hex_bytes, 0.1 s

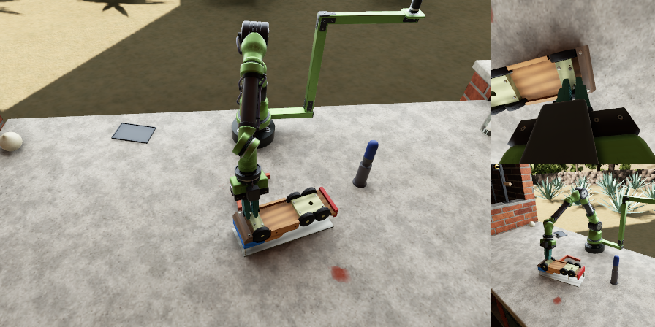R 20 810 600, 7 98 -19, -95 1 -30, 12. Camera 1685, 0 71 70, 100 -1 0

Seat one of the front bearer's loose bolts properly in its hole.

7F27FC80A800800800DEC
